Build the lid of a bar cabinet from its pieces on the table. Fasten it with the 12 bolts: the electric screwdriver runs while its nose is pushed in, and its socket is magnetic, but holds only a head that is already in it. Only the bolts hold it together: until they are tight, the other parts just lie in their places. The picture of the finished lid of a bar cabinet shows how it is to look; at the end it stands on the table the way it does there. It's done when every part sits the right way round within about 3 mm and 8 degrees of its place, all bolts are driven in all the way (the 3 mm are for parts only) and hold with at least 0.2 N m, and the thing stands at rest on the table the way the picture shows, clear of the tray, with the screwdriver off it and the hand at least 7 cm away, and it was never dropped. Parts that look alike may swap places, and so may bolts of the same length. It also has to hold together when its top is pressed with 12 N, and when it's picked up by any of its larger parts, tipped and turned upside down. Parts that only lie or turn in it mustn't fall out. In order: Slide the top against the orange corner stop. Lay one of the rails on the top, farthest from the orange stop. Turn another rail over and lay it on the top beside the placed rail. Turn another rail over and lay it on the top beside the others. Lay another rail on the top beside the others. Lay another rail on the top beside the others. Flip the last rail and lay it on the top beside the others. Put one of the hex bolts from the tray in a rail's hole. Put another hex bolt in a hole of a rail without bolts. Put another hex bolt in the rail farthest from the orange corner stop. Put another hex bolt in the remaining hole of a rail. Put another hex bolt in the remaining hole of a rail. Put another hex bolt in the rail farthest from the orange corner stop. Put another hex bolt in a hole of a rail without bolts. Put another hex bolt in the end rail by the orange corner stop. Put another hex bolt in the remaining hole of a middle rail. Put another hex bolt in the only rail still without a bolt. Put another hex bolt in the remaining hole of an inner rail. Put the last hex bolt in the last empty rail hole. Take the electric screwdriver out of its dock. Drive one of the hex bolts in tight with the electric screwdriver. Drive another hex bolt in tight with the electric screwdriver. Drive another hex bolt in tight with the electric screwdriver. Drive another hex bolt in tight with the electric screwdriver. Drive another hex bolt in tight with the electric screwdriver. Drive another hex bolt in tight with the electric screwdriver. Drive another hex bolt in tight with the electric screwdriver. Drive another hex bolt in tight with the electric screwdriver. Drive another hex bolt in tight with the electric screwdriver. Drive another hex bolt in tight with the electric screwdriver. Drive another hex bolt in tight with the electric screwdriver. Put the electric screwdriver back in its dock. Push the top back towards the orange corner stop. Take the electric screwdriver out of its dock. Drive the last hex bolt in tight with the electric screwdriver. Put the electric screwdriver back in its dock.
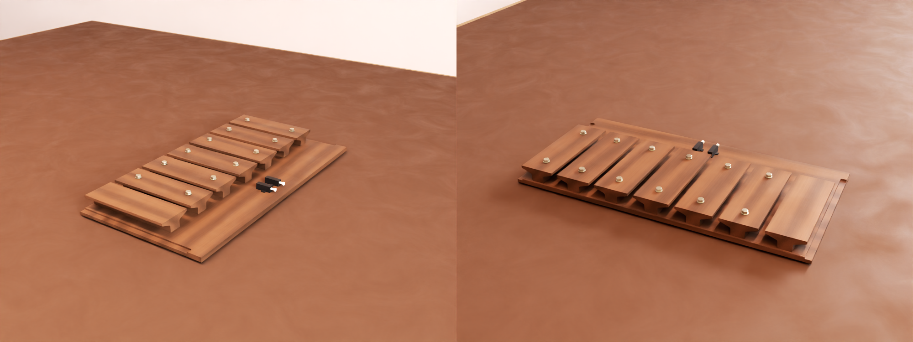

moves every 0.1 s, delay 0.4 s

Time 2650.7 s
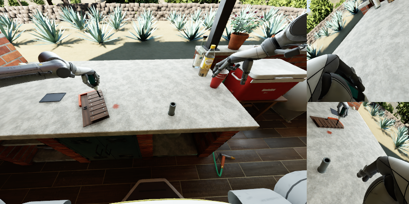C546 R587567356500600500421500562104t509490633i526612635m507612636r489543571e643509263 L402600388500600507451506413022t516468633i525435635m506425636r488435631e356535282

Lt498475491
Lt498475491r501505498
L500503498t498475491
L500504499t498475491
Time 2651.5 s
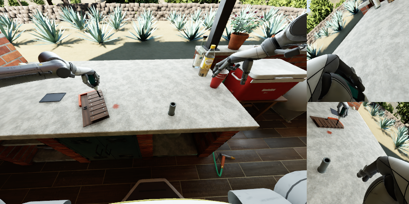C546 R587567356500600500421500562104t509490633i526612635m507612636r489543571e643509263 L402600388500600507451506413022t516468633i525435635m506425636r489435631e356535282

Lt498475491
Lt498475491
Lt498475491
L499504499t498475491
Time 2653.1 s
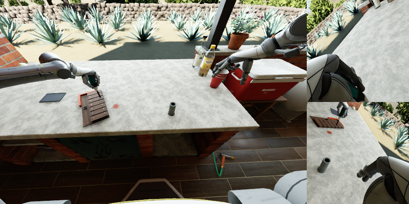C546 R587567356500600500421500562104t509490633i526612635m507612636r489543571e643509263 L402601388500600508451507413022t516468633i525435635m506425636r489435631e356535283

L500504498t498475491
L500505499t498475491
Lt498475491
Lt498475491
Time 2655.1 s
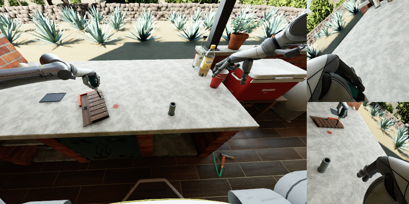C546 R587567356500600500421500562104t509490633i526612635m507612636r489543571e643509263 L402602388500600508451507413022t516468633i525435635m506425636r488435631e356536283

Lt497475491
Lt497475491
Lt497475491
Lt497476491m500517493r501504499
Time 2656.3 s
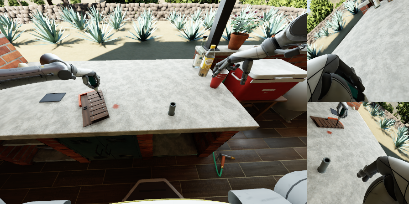C546 R587567356500600500421500562104t509490633i526612635m507612636r489543571e643509263 L402602388500600508451507413022t516468633i525435635m506425636r488435631e356536283

L500501498t497475491
L500498498500500500500t496475491
L501498495502500502500t496475491m501516494r501504499
L503500492506500504500t496475491
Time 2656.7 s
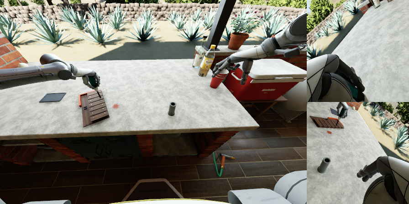C546 R587567356500600500421500562104t509490633i526612635m507612636r489543571e643509263 L402602388500600508451507413022t516468633i525435635m506425636r488435631e356536283

L507502487510500507500t496475491
L511503483513500509500t496475491i499505498r501505498
L514505481515500510500t496475491e492515487
Re499501503 L514507482515501510500t496475491
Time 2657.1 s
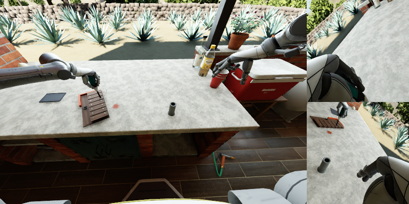C546 R587567356500600500421500562104t509490633i526612635m507612636r489543571e643509263 L402602387499600509451507413022t516468633i525435635m506425636r488435631e355535282

L512507484512501509500t496475491
L508506488509500506500t496475491
L504501494506500503500t496475491
L501497497t496475491
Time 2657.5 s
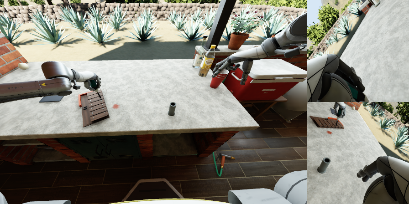C546 R587567356500600500421500562104t509490633i526612635m507612636r489543571e643510263 L405603382486595526450516415022t516468633i525435634m507425636r488435631e352540275

L498489501496500498500t496475491
L497481504491500494500t497475491
L497479504489500492500t497475491
L499482502489500492500t497475491e506475507
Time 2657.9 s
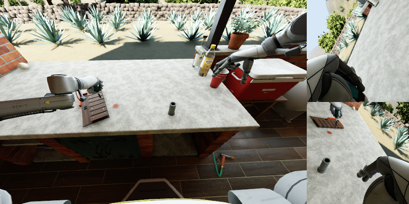C546 R587566356500600500421500561104t509490633i526612635m507612636r489543571e643509263 L409604378477589540447523418022t516468633i525435634m507425636r489435631e350546272

L499488501489500492500t497475491
L498493501489500492500t497475491
L497496503489500492500t497475491
L496498505489499493500t497475491
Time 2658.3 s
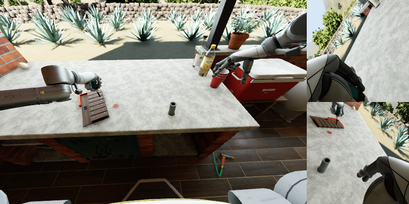C546 R587566356500600500421500562104t509490633i526612635m507612636r489543571e643509263 L408599379484594530449518416022t516468633i525435634m507425636r489435631e351539273

L497498504493499495500t497475491
Lt497475491
Lt497475491
Lt497475491
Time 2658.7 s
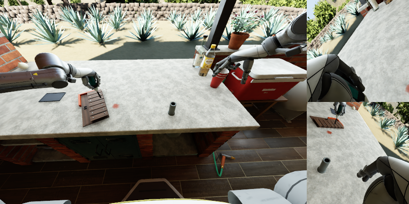C546 R587566356500600500421500562104t509490633i526612635m507612636r489543571e643509263 L407596380496599513450510414022t516468633i525435634m507425636r489435631e353531276

Lt497475491
Lt497475491
Lt497475491i499504499
Lt497475491
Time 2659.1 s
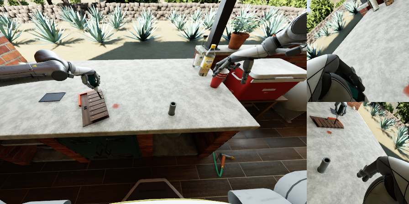C546 R587566356500600500421500562104t509490633i526612635m507612636r489543571e643509262 L407596380501600507451506413022t516468633i525435634m507425636r489435631e354530277

Lt497475491
Lt497475491
Lt497475491
Lt497475491
Lt497475491
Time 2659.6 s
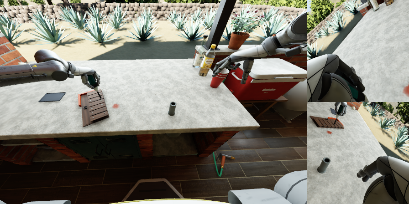C546 R587566356500600500421500562104t509490633i526612635m507612636r489543571e643509262 L407596381500600507451506413022t516468633i525435635m507425636r489435631e354530278

Lt497475491
Lt497475491
Lt497475491
Lt497475491
Lt497475491
Lt497475491
Lt497475491
Lt497475491
Lt497475491
Lt498475491
Lt498475491
Lt498475491m499517494
Lt498475491
Lt498475491
Lt498475491
Lt498475491
Lt498475491
Lt498475491
Lt498475491
Lt498475491
Lt498475491
Lt498475491
Lt498475491
Lt498475491
Lt498475491
Lt498475491
Lt498475491
Lt498475491
Lt498475491
Lt498475491
Lt498475491
Lt498475491
Lt498475491
Lt498475491
Lt498475491
Lt498475491
Lt498475491
Lt498475491
Lt498475491
Lt498475491
Lt498475491
Lt498475491
Lt498475491
Lt498475491
Lt498475491
Lt498475491
Lt498475491
Lt498475491
Lt498475491
Lt498475491
Lt498475491
Lt498475491
Lt498475491
Lt498475491
Lt498475491
Lt498475491
Lt498475491
Lt498475491
Lt498475491
Lt498475491
Lt498475491
Lt498475491
Lt498475491
Lt498475491
Lt498475491
Lt498475491
Lt498475491
Lt498475491
Lt498475491
Lt498475491
Lt498475491
Lt498475491
Lt498475491
Lt498475491
Lt498475491
Lt498475491
Lt498475491
Lt498475491
Lt498475491
Lt498475491
Lt498475491
Lt498475491
Lt498475491
Lt499475491
Lt499475491
Lt499475491
Lt499475491
Lt499475491
Lt499475491
Lt499475491
Lt499475491
Lt499475491
Lt499475491
Lt499475491
Lt499475491
Lt499475491m499517493
Lt499475491
Lt499475491
Lt499475491
Lt499475491
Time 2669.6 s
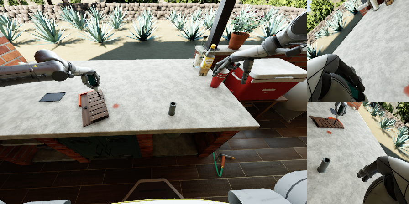C546 R587566356500600500421500562104t509490633i526612635m507612636r489543571e643509262 L407596381500600507451506413022t516468633i525435635m506425636r489435631e354530278

Lt499475491
Lt499475491
Lt499475491
Lt498475491
Lt498475491
Lt498475491
Lt498475491
Lt498475491
Lt498475491
Lt498475491
Lt498475491
Lt498475491
Lt498475491
Lt498475491
Lt498475491
L500499497t498475491
L501500494t498475491
L501500493500501500500t498475491
L501500495t498475491
L501499497t498475491
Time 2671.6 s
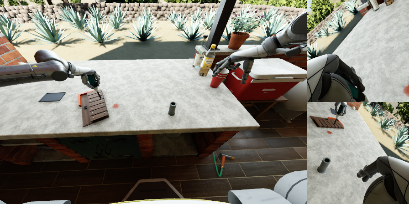C546 R587566356500600500421500562104t509490633i526612635m507612636r489543571e643509262 L407596381500600507451506413022t516468633i525435635m505425636r488435631e354530278

L501500497t498475491
Lt498475491
L500499497t498475491i499505499
Lt498475491
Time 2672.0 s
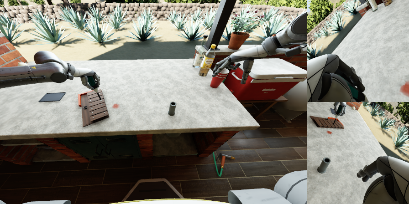C546 R587566356500600500421500561104t509490633i526612635m507612636r489543571e643509262 L407597379500600507451506413022t516468633i525435635m505425636r488435631e354531276

Lt498475491
Lt498475491
Lt498475491
Lt498475491
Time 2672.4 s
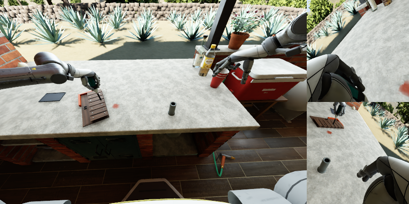C546 R587566356500600500421500562104t509490633i526612635m507612636r489543571e643509262 L407598378500600507451506413022t516468633i525435635m505425636r488435631e354531276

Lt498475491m501517494
Lt498475491
Lt498475491
Lt498475491
Lt498475491
Lt498475491
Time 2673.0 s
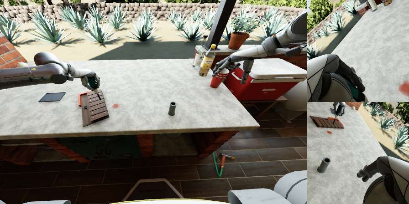C546 R587566356500600500421500562104t509490633i526612635m507612636r489543571e643509262 L407598378500600507451506413022t516468633i525435635m506425636r489435631e354531276

Lt498475491
Lt498475491
Lt498475491
Lt498475491
Lt498475491
Lt498475491
Lt498475491
Lt498475491
Lt498475491
Lt498475491
Lt498475491
Lt498475491
Lt498475491
Lt498475491
Lt498475491m499517493
Lt498475491
Lt499475491
Lt499475491
Lt499475491
Lt499475491i498505498
Lt499475491
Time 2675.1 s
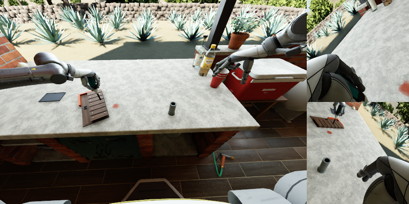C546 R587566356500600500421500562104t509490633i526612635m507612636r489543571e643509262 L407598378500600507451506413022t516468633i525435635m506425636r489435631e354531276

Lt499475491
Lt499475491i499505498
Lt499475491
Lt499475491
Lt499475491
Lt499475491
